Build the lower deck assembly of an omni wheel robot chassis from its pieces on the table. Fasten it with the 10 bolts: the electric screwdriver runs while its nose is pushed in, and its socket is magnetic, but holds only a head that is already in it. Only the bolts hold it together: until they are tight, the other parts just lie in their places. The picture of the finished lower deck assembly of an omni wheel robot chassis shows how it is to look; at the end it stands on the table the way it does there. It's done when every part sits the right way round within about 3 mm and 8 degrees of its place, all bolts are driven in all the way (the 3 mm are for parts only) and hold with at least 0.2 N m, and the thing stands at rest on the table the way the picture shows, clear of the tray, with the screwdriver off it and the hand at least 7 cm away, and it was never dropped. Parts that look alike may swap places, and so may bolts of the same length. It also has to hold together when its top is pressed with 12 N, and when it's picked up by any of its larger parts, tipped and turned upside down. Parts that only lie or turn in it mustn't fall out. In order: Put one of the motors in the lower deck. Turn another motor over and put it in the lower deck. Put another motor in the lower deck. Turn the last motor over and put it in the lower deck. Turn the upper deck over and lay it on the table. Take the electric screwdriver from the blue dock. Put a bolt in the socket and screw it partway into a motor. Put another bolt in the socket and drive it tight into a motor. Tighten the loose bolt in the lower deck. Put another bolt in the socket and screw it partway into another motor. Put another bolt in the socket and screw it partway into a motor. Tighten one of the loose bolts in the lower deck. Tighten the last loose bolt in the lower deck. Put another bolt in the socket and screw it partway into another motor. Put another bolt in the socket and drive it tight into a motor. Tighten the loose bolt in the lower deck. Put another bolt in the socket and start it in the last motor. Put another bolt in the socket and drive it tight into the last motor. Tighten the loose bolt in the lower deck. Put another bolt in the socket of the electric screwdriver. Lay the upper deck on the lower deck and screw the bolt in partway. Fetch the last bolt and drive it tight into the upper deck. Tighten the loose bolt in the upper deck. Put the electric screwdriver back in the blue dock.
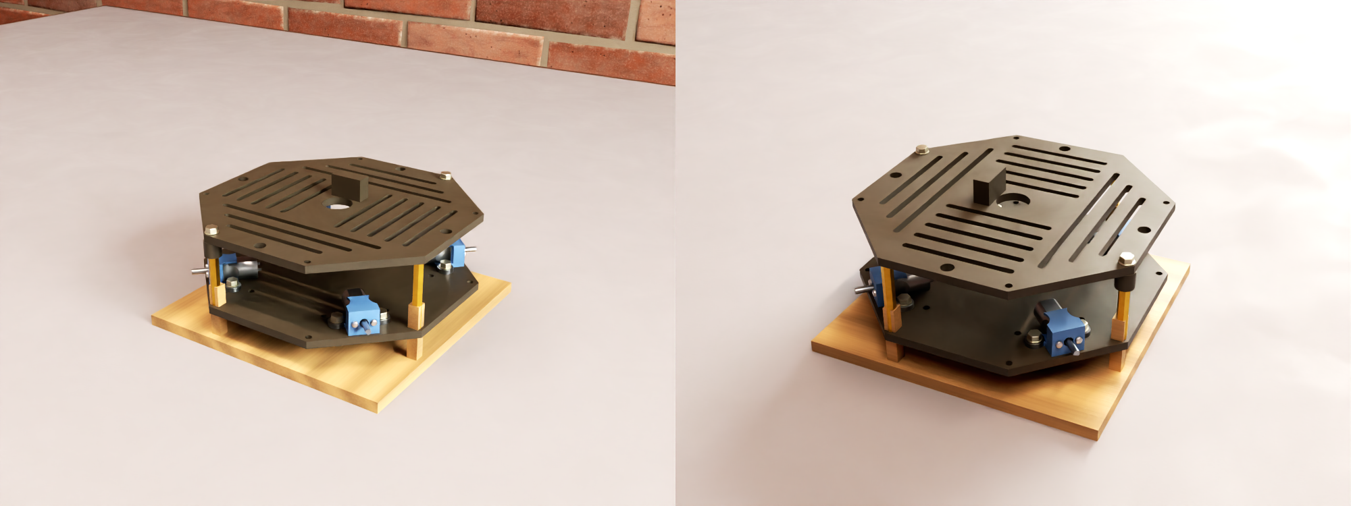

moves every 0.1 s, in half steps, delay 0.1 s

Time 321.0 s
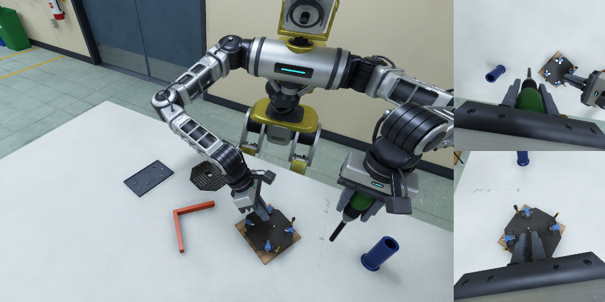C543 R537648341551584479479489403010e461601410 L573604317499600500413499549036e633568351

R511496493516484559500 L540506491
R513494494515484553500 L514522497
R510496495513486545503 L501518498
R509502496513488536500
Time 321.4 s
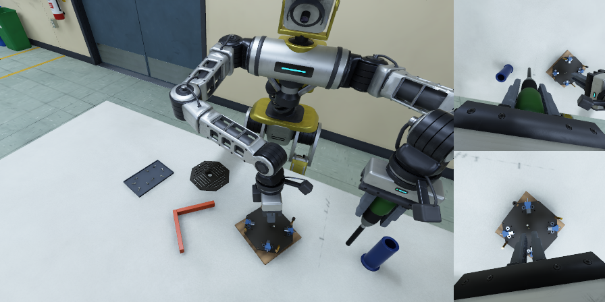C543 R539647339512599494494494400010e478588394 L581606315499600500413499549036e640568354

R505512499509492524497
R502520501504496512500
R499518502502498504500
R500512500
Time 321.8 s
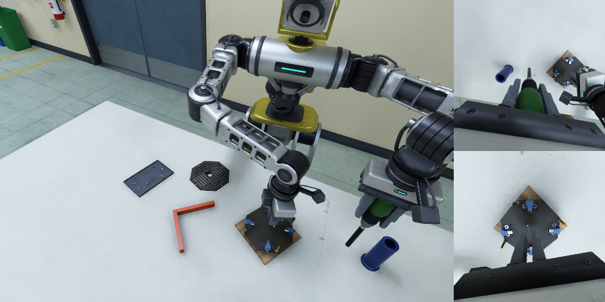C543 R540650339497600500500500400010e490586389 L581607315499600500413499549036e640568354

hold
R500502500
R500500500500500500503
hold
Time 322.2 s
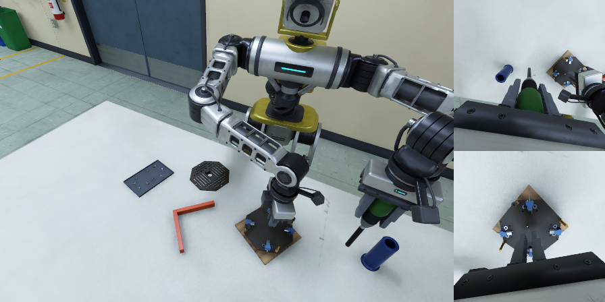C543 R540651339497600500500500400012e491586389 L581607315499600500413499549036e640568354

R500500500500500500497
hold
hold
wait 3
R500500500500500500503
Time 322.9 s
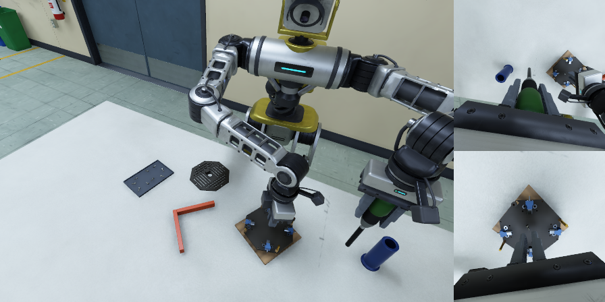C543 R540651339497600500500500400010e491586389 L581607315499600500413499549036e640568354

hold
R502500501500500500497
hold
hold
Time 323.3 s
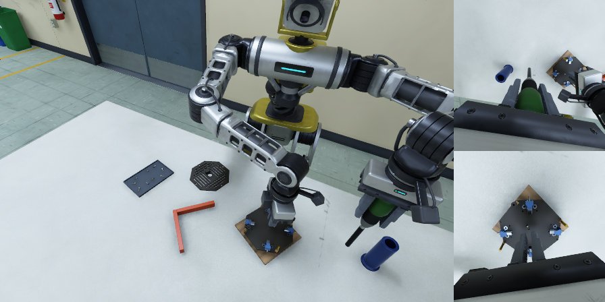C543 R540651339497600500500500400009e491586389 L581607315499600500413499549036e640568354

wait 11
R497508501500494500500
R497522501499484502500
R498528499499484502500
R500524500498490499500
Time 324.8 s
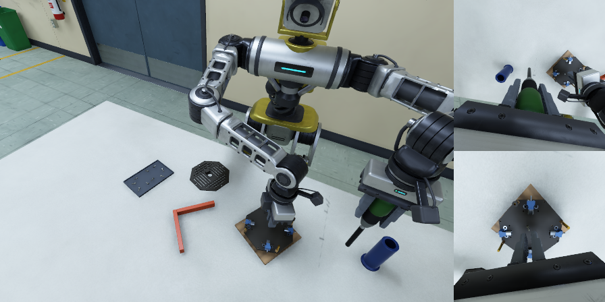C543 R540653339496600500506500400009e491587389 L581607315499600500413499549036e640568354

R500520500
R500518500
R500512500
R500504500500500500497
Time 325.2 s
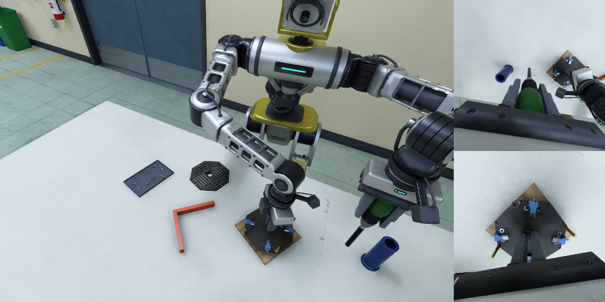C543 R540658339497600499510500401009e492590389 L581607315499600500413499549036e640568354

hold
R500502500500500500497
hold
hold
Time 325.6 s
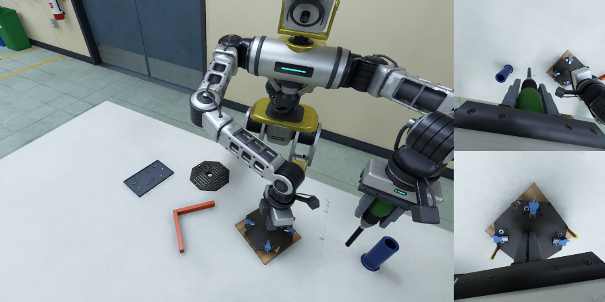C543 R540658339497600499510500401002e492590389 L581607315499600500413499549036e640568354

hold
hold
R500502500499500502506
hold
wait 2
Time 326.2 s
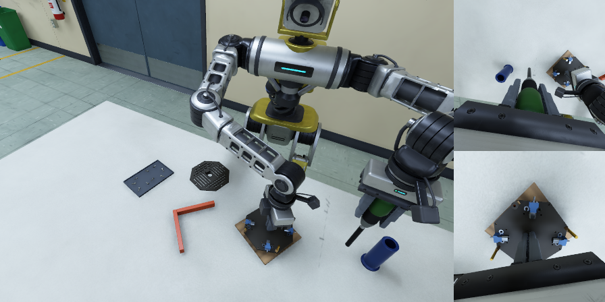C543 R540658339496600499510499401002e492590389 L581607315499600500413499549036e640568354

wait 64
R499502502500500500508
R499494502
R499484502
R500470500499502495500
R500462500495506485500
